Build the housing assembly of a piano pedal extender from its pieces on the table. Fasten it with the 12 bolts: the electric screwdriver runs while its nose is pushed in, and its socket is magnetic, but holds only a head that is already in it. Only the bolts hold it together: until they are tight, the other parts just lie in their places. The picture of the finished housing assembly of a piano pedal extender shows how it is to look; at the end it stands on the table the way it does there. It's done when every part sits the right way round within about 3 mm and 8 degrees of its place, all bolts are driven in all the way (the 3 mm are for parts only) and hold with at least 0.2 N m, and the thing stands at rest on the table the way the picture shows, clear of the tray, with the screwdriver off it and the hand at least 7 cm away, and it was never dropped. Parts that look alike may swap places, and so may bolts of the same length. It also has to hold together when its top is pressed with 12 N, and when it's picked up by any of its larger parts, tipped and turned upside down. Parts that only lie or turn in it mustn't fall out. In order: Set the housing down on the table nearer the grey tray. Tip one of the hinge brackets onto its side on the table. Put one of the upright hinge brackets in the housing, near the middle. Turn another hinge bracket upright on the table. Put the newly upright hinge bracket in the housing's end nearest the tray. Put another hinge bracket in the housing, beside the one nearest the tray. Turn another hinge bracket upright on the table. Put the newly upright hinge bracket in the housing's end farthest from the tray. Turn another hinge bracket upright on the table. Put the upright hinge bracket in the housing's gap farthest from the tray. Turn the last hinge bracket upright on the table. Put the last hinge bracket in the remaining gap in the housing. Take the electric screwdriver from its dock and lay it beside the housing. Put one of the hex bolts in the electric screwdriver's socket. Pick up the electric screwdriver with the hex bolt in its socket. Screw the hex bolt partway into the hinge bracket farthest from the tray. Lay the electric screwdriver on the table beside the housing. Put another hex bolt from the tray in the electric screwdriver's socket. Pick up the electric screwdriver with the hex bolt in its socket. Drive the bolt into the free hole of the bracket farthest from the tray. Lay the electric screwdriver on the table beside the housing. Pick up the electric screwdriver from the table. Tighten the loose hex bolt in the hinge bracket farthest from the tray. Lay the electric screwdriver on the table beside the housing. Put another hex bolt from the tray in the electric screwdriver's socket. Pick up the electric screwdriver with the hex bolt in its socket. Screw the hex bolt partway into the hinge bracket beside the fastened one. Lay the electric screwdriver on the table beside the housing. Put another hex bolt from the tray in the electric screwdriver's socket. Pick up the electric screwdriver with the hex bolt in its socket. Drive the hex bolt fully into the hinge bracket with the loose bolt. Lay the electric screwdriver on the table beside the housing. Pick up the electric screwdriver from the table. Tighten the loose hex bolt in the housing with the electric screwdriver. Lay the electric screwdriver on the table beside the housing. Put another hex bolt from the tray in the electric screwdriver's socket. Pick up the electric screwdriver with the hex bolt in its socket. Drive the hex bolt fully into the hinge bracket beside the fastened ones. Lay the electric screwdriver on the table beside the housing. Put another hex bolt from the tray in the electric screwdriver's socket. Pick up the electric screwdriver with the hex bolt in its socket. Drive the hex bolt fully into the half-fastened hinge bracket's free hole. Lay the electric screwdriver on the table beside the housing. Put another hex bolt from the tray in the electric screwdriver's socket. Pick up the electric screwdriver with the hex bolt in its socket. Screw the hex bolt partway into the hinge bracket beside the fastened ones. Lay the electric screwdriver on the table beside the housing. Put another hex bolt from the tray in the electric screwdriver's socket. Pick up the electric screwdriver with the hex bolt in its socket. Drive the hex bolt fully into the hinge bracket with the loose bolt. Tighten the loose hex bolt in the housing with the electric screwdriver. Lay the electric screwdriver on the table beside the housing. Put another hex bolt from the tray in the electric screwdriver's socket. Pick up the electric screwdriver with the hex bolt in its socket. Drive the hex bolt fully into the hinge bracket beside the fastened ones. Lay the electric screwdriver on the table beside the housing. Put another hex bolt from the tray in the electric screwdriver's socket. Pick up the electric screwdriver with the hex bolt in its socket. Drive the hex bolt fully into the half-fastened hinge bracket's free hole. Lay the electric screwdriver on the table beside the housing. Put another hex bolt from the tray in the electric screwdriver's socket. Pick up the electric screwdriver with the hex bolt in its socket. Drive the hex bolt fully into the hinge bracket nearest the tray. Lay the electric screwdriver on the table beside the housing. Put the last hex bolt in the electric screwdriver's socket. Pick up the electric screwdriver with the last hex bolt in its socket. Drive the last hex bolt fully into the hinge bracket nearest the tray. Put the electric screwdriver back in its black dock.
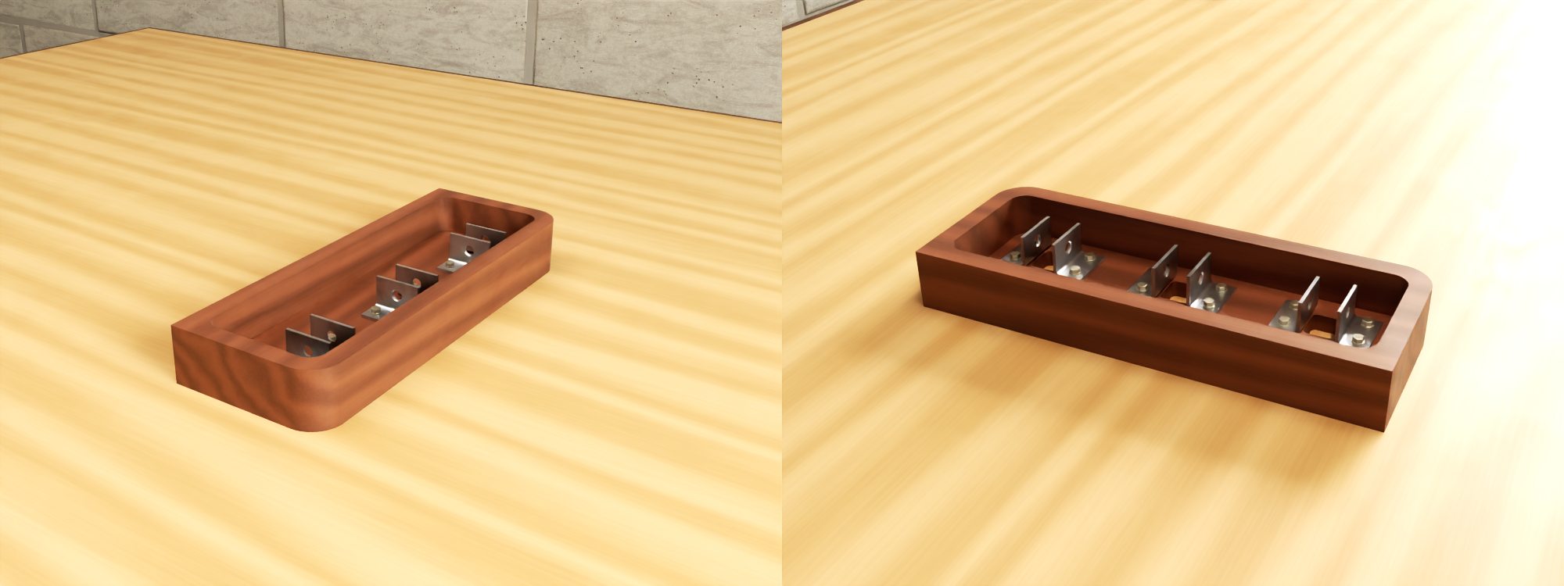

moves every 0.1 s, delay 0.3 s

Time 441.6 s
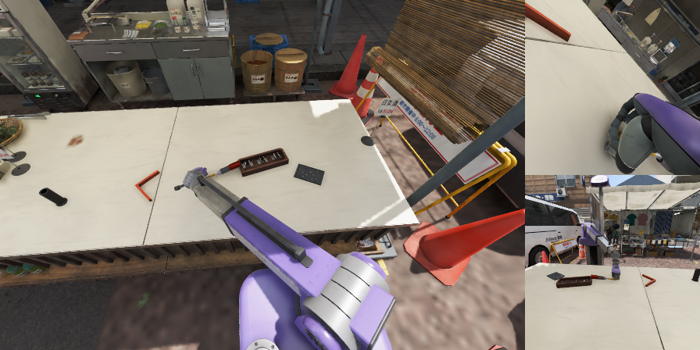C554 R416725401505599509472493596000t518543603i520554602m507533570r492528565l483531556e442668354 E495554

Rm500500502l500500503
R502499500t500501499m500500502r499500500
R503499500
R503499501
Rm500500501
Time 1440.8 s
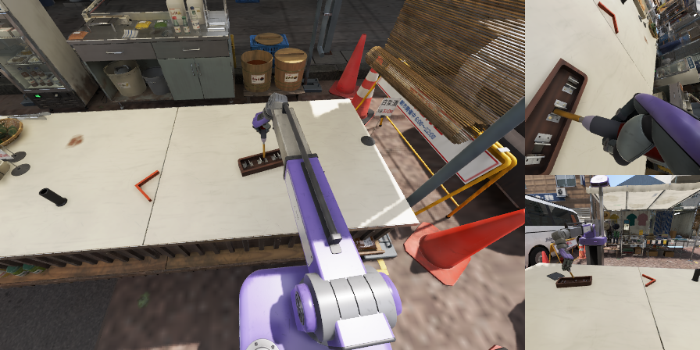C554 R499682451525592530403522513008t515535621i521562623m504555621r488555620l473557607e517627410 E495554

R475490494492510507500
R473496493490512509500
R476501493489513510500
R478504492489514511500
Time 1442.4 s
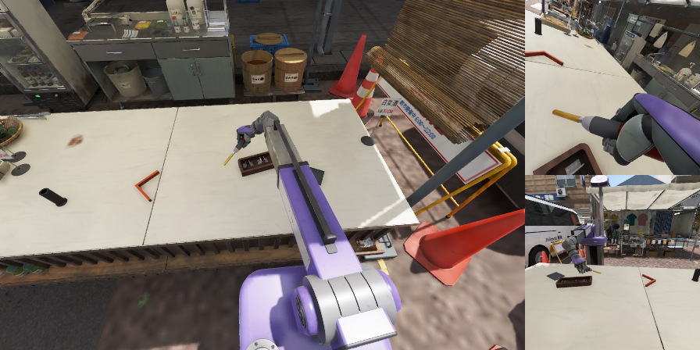C554 R470691434477597487425491565008t514535621i521561622m504555621r488555620l473557607e510641402 E495554

R470527468498513514500
R471529472499511512500
R477529479499509510500
R487526487499506507500
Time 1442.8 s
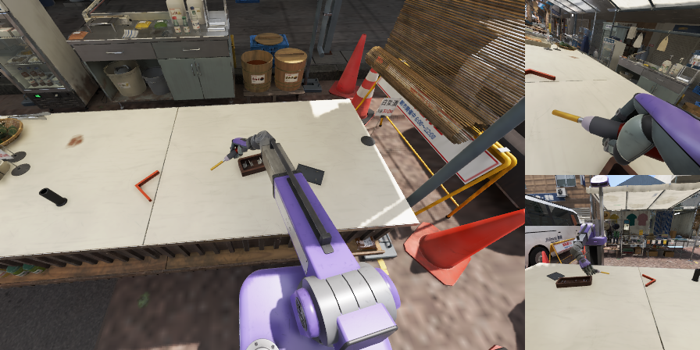C554 R459700424457590489441481578008t514535621i521561622m504555621r488555620l473557607e507653388 E495554

R495522493
R499513497500501501500
R501504499
hold
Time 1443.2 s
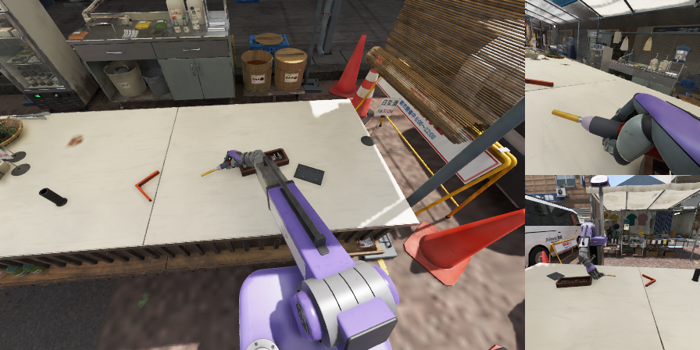C554 R451711417446584493452476585008t514535621i521561622m504555621r488555620l473557607e501667377 E495554

Rt504513495
hold
hold
hold
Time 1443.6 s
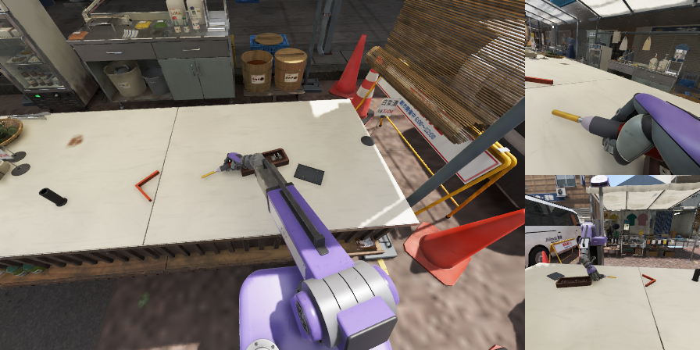C554 R450714417445584493453476585008t514535621i521561622m504555621r488555620l473557607e501670376 E495554

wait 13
R502502499500502500500
R502507498499504500500
R502509498
R501508499
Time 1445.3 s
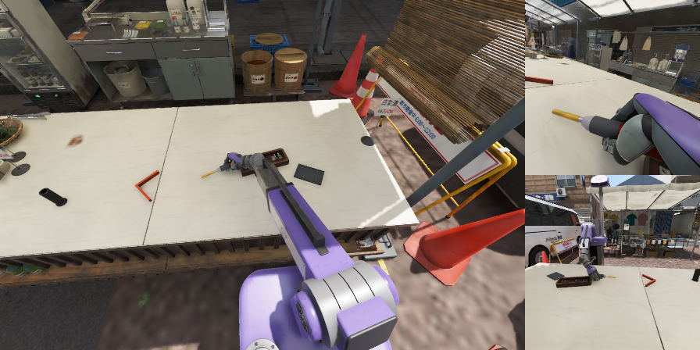C554 R451714417445584493453476585008t515535621i521561622m504555621r488555620l473557607e501670376 E495554

R501506499
R501504499t502510496i499493498
Rt501504499i500497499
R501500500t500499500i500501500
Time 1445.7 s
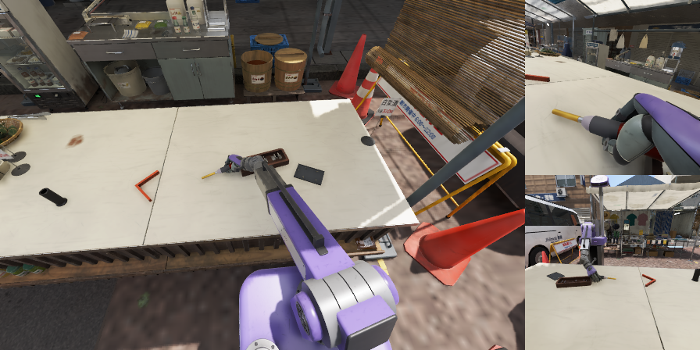C554 R451717416445584494456477587008t515535621i521561622m504555621r488555620l473557607e500673375 E495554

Rm500501500r500501500l500501500
Ri500501500m500502500r500502500l500502500
Rt501500500i500501500m500502500
R501499499t501499499i500502500m500503500r500504500l500503500
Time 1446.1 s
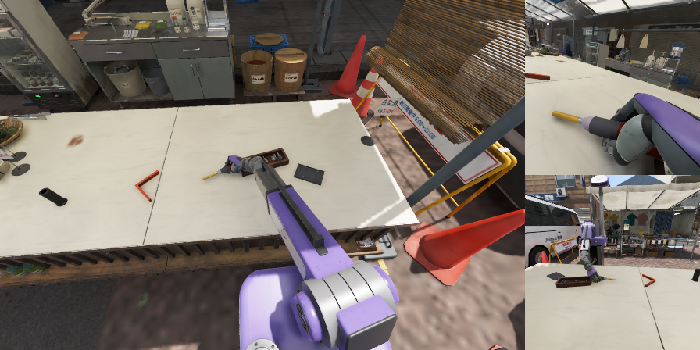C554 R451718416446584494456477587010t515533621i521562623m504555621r488555620l473557607e500674375 E495554

Rm500502500l500502500
Rm500501500r500502500l500501500
Rt500496500i500503500m500504500r500504500l500504500
Rt500492501i500506500m500510501r500508500l501507500
Rt500489502i500509500m500514502r500513500l499512500
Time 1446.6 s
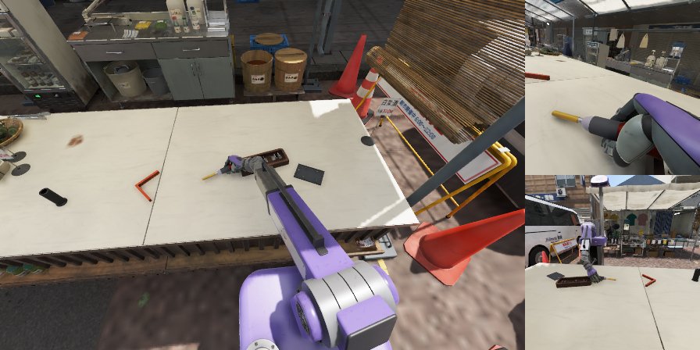C554 R451719416446584494456477587014t515532621i521564623m504558621r488558619l473560608e500674375 E495554

Ri500508500m500513502r500510500l500513500
Rm500508501r500510500l499511499
hold
Rt500499500
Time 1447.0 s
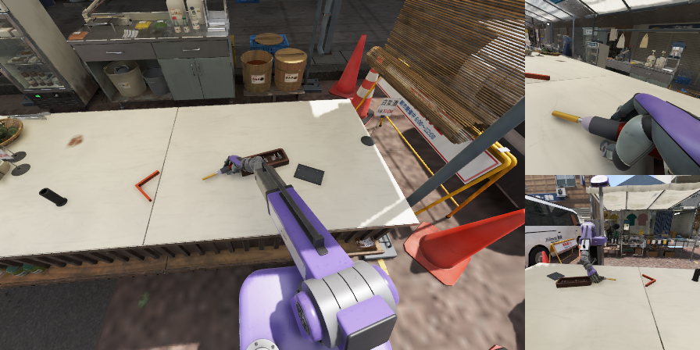C554 R451719416446584494456477587028t515526621i521570623m504567622r488566620l473567608e500674375 E495554

hold
hold
hold
Rt500496500i499504500m500504500r500503500l500503499
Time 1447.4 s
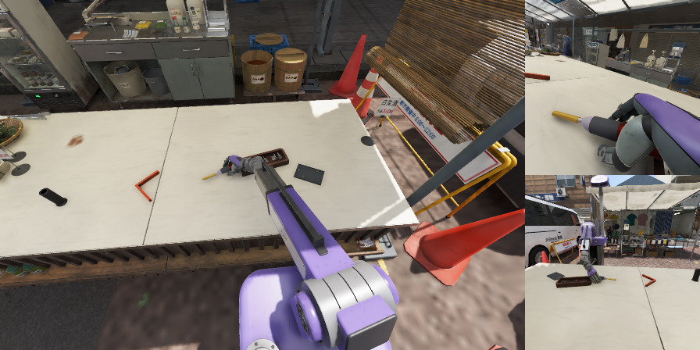C554 R451719416445584494456477587039t515520622i522575623m504575623r488576620l472577607e500674375 E495554

R501498500t500493500i499507500m500507500r500507500l500506499
Rt500493500l500506499
Ri500504500m500504500
hold
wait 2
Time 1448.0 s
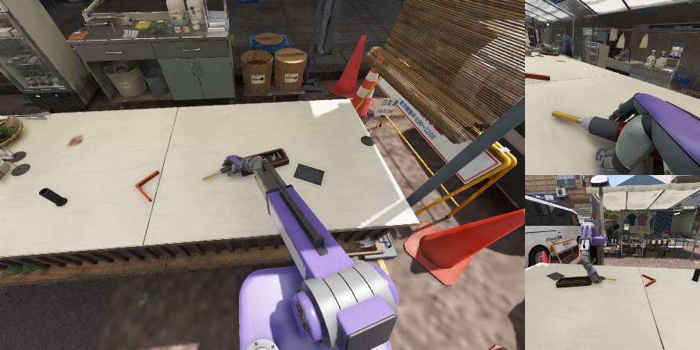C554 R451718417445584494456477587052t515514622i521581623m504581623r488582620l472583606e500674375 E495554

hold
R501496499
R501491497
R503484495
R505478493
R506472493
R504468495
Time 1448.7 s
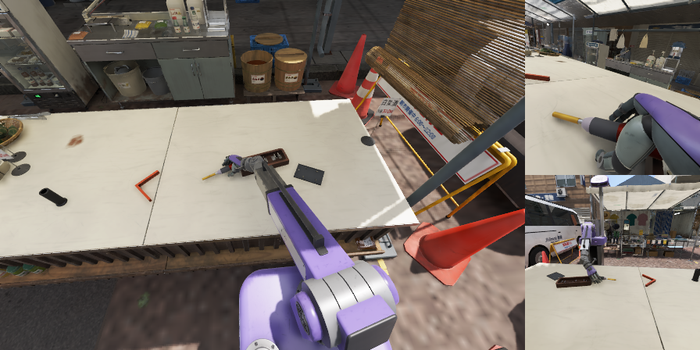C554 R451717416445584494456477587054t515513622i521582623m504582623r488583620l472584606e500673375 E495554

R502471498
R501483499
hold
R501499500
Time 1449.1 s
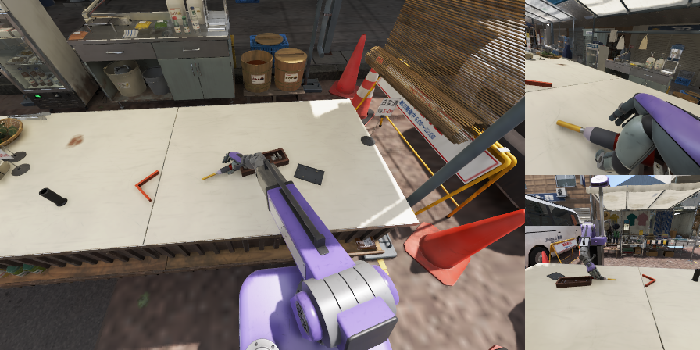C554 R452708414445584494456477587054t515513622i521582623m504582623r488583620l472584606e502665372 E495554

hold
hold
hold
hold
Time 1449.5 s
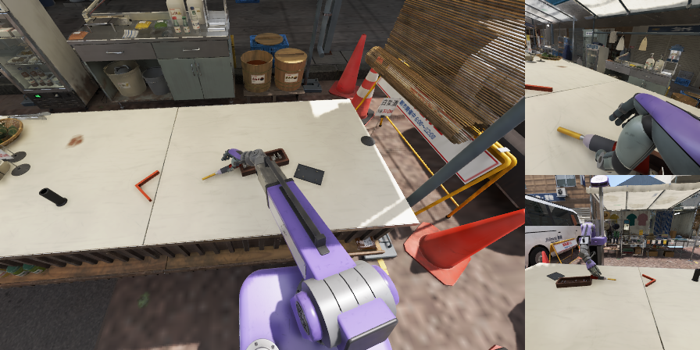C554 R452704414445584494456477587054t515513622i521582623m504582623r488583620l472584606e502661372 E495554

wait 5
Ri500501500
Rt500495500i499506499m500492498r500496499l500499500
Rt500487501i497514498m500475489r500481496l501488501
Rt500481500i496518496m501462475r501463482l505468495
Rt500482499i496516496m502465470r503457469l508455478
Rt500488499m502479476r504468464l508462467
Rm501491487
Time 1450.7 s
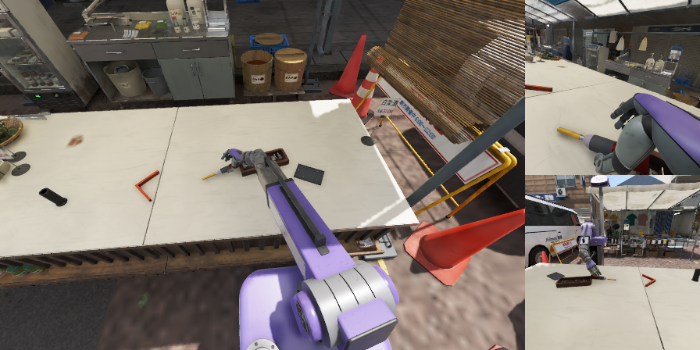C554 R452704414445584494456477587058t515505623i519591622m504566618r488572618l473577607e502661372 E495554

Rm501497493l502495487
Rr500499496l502499496
Rm500499498r500499498l502499497
hold
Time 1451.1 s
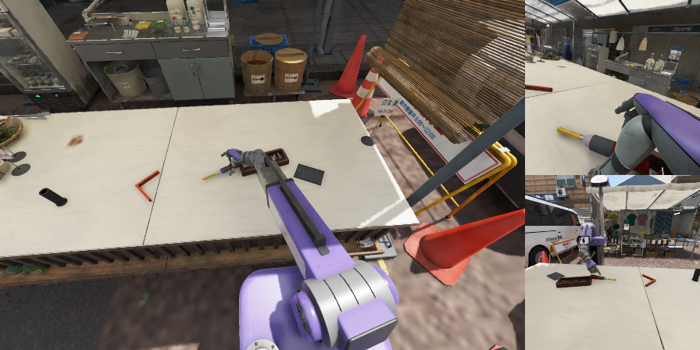C554 R452704414445584494456477587066t515490622i516604619m506537590r491532581l481533576e502661372 E495554

Rl501500496
R507497499500503500500t500504500i500496501
R517495499500506499500t500508500i499493502l501500498
R531494499500513497500t500510500i499491503
R544494500500519495500t500511500i500492502
R551496499499525493500t500510496i500492500
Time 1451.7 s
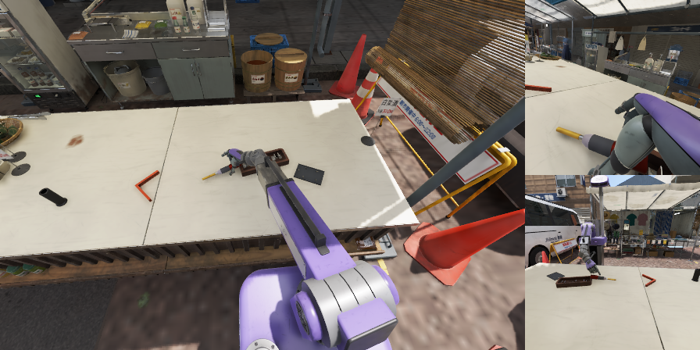C554 R454703414445584495457477588062t515492622i516602619m506536587r491531578l481532571e502661372 E495554

R553497500499529492500t500512489i500491494
R551498500498531492500t500510487i500490488
R546498500498530493500t501509489i501490485
R542499499497530493500t501508493i501490489
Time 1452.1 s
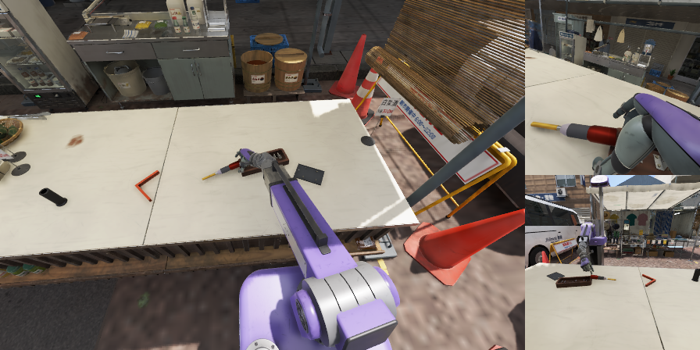C554 R470702415452587507480481596043t515505620i515591621m506536587r491531578l482532570e509658364 E495554

R542499501496531493500t502509494i502490494
R546499504495535492500t501510496i501489498
R549498505494538492500t501511497i501490499
R550498505494540492500t500511499i501490499
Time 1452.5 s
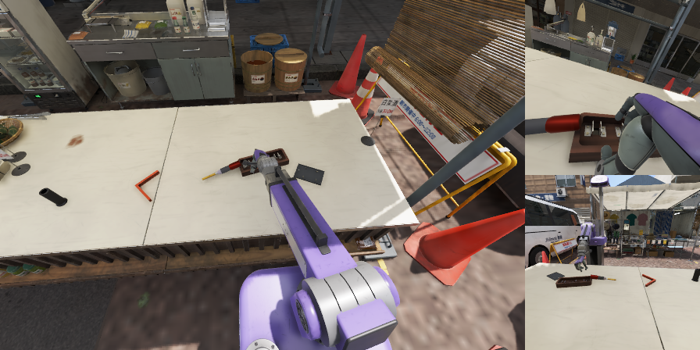C554 R487703415465592520517485598025t516517607i516578606m506536587r491531578l482532570e510654355 E495554

R549500504493540493500t500509500i501490499
R548502503492540495500t500506500i500495499
R549503503491539496500t500505500i500496499
R551505503490539497500t501497499i501497499m500500499r500500499
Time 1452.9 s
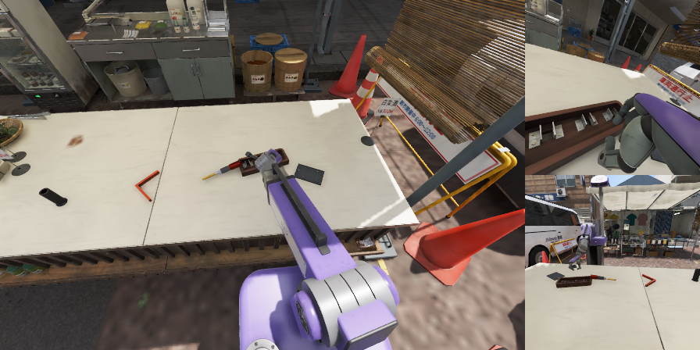C554 R506703417484596524559490580006t517530604i518566605m506536587r491531578l482532570e508651356 E495554

R554508504490539498500t501503497i502490495m500499496r500499496l501500497
R556510505490539500500t502511493i504484490m500498496l502499496
R557513506491538501500t501513493m500498496r500499496
R557516505491535502500t499499502i498507504m500501503r500501502l500501502
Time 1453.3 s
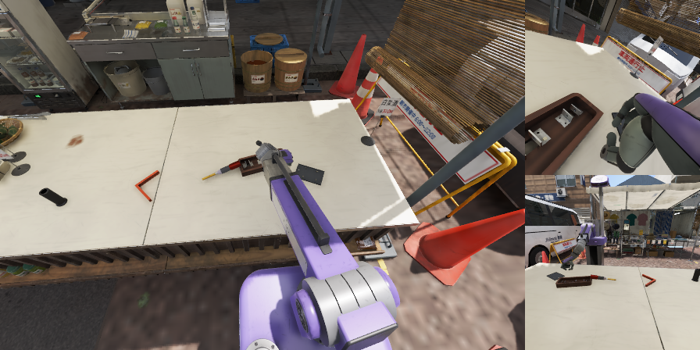C554 R525705417498599517590494543000t518534604i519560604m506536586r491531578l482532570e508651368 E495554

R551521504492530502500i498510506m500501503l500501502
R543525503494525502500
R529526502496517502500t500498502m500501502l500500502
R517525500497511501500t500499501
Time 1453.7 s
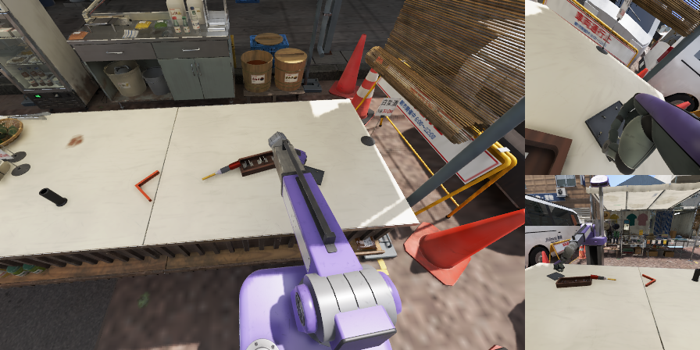C554 R546710419501600505600499497000t518539601i520553600m506535584r492531576l482532568e518653387 E495554

R507518499498506501500
hold
hold
hold
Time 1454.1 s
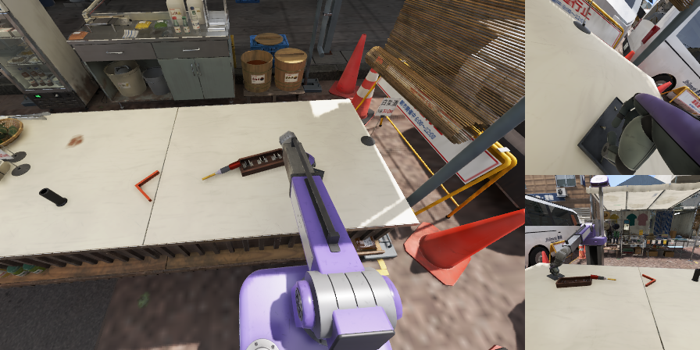C554 R555720419500600500597500476000t517536604i519560604m506536587r492532578l482532570e529661398 E495554

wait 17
R501500500
R503501503
R505502506501500500500
R506502507
R506503507
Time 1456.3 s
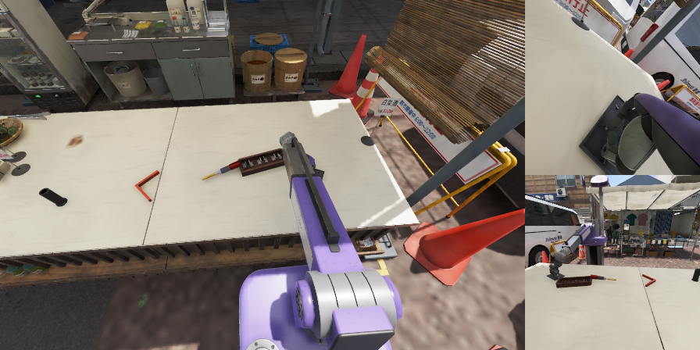C554 R556721419499600499597500475000t517536604i519560604m506536587r492532578l482532570e530663399 E495554

R504504504
R502506502
R501506500
R501505500
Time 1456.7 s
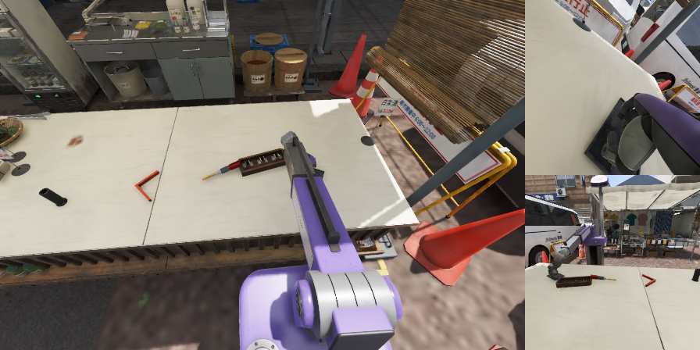C554 R558722422499600500597501475000t517536604i519560604m506536587r492532578l482532570e531664401 E495554

hold
R500501499
hold
hold
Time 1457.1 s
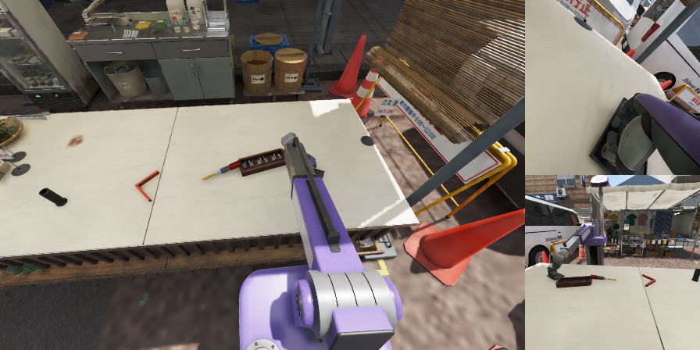C554 R558725423500600500597500475000t517536604i519559603m506536587r492532578l482532570e532666402 E495554

Ri499501501
Ri499501502
hold
hold
Ri499502502
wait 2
Rt500501500i500500501
Rt500502499i500499500m500500499
Rt501505498i501496498m500499496r500499497l501500498
Rt501507497i501494497m500498496r500499496l502499496
Rm500498496r500499496
R500496500t500504498i500496498m500498496r500499496l502500496
R501499500t500503499i501497499m500498496r500499496l502500496
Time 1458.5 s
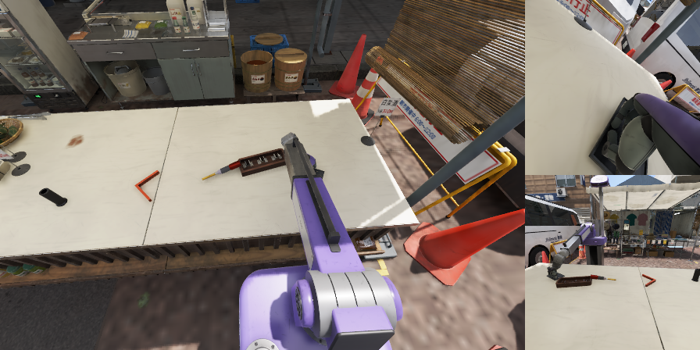C554 R558725423500600500597500475000t518539603i519557602m506536585r492531577l482532569e532667402 E495554

Rt500503499m500499496r500499496
R501502499t500504499i500496499m500499496r500499496l501499496
R500500499t500504498i500496498m500499496r500499496l500499496
Rm500499496r500499496
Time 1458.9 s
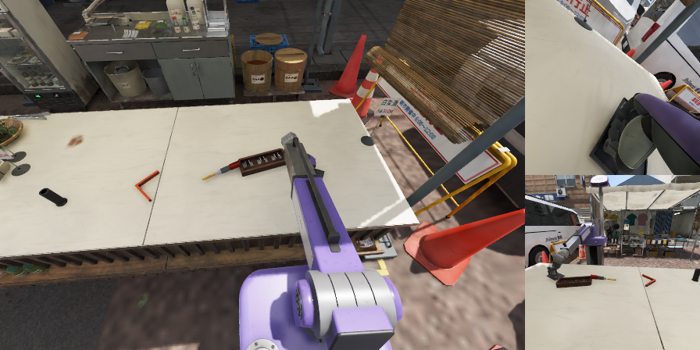C554 R558725423499600500597501475000t518542602i520554601m507533580r492530572l484531564e531666402 E495554

Rm500499496r500499496l500500498
Rm500499496r500499496l500501498
Rr500500496
Rm500500497
Rr500500497
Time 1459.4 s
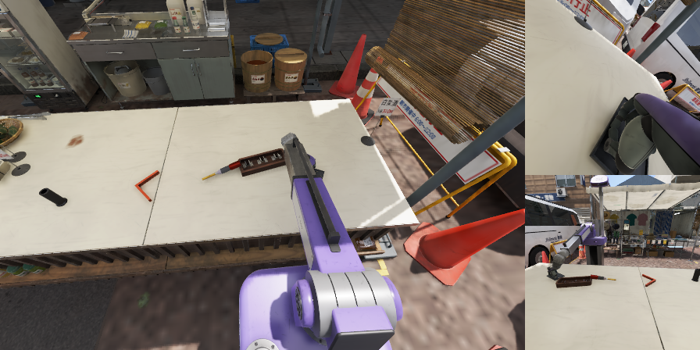C554 R558725423500600500597500475000t518543602i520554602m507532574r492529567l483530559e532667402 E495554

Rm500501498r500500497
R500499499t500504498
R500495499t500503499i500497499
R500491498
R498488496t500502499i500498499m500500501r499501499
R497489493l501500501
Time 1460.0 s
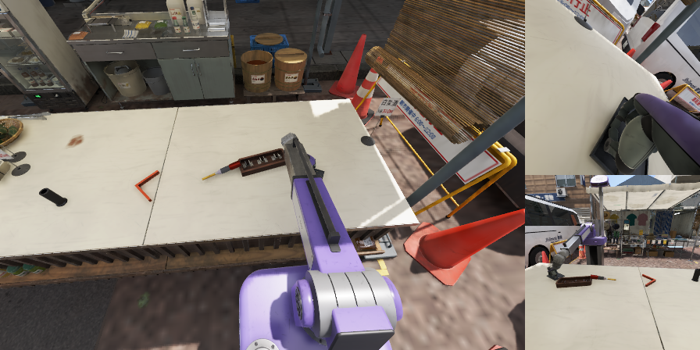C554 R558725423499600500597501475000t518543602i520554602m507532570r492528564l483531557e532667402 E495554

R495490491m500500502r499501500l501500502
R495492492m500500502
Rm500500502l501500503
R499498498r500501500
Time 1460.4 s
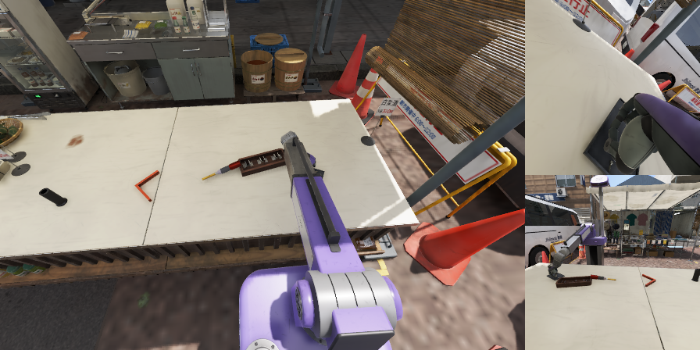C554 R557721421499600500597501475000t518543603i520554603m507532571r492529564l483531557e531664400 E495554

Rm500501502
hold
Rr499500500
Rl500500502
hold
R500498499m500500501r500500499
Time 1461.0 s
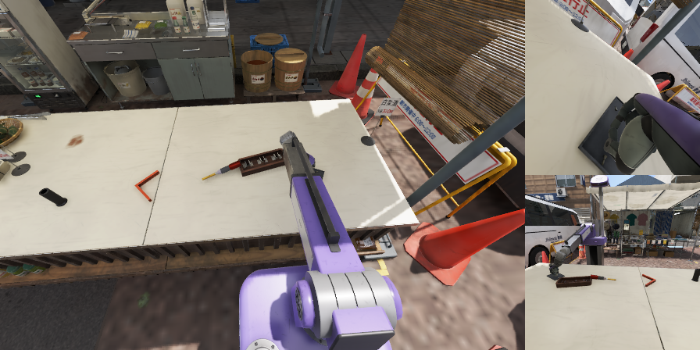C554 R556720420499600500597500475000t518543603i520554602m507533574r492530567l483531559e530662399 E495554

R495492498500498500500
R488484497500495500500l501500501
R475479495500491499500
R462480492499488499500
R451484491499484499500
R445487492499481500500
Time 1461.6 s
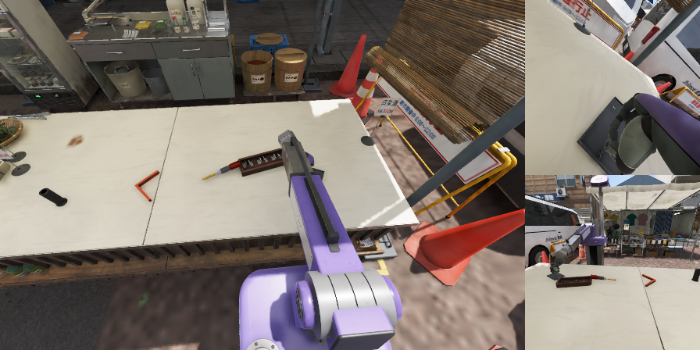C554 R553716419500600500598500479000t518543603i520554602m507533575r492530567l483531560e528660397 E495554

R442489493500479500500
R440491494499477500500
R439493493499476500500
R441495492499475499500
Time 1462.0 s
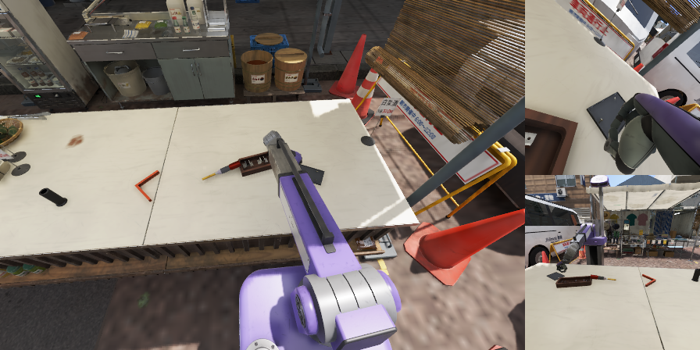C554 R535710416501600499600499500000t518543603i520554602m507533575r492530567l483531560e513655390 E495554

R443496490500473499500
R443496489500472499500
R443497490500471500500
R444498492500471500500
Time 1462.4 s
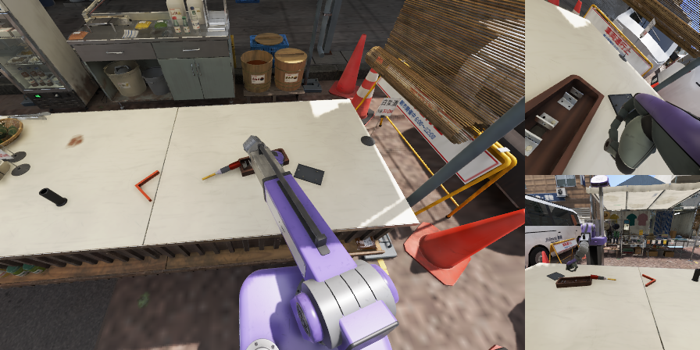C554 R512708414503600498595497531000t518543603i520554602m507533575r492530567l483531560e496652380 E495554

R442500493500470499500
R442500493500470499500
R441500492500470499500
R441500491500471500500
